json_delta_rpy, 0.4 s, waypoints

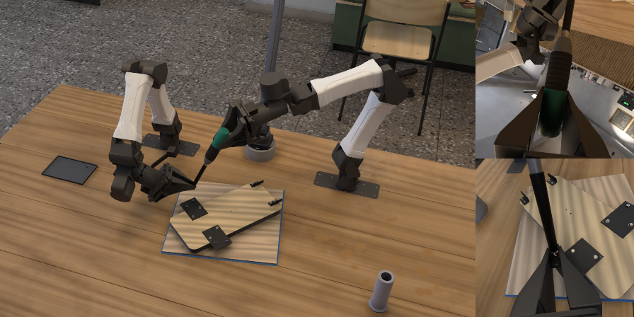R 313 -114 95, -27 77 -58, 94 34 0, 13. L 291 -35 252, 67 -71 -21, 67 71 -24, 30. Camera 1355 363 1150, -73 -24 -64, -32 95 1

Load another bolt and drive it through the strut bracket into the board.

{"right": {"position": {"x": 1.5, "y": -0.6, "z": 0.6}, "rotation": {"roll": 0.2, "pitch": 0.2, "yaw": -0.5}, "grip": 0.04}, "left": {"position": {"x": 1.3, "y": -0.2, "z": -2.2}, "rotation": {"roll": 0.0, "pitch": 0.0, "yaw": 0.3}, "grip": 0.26}}
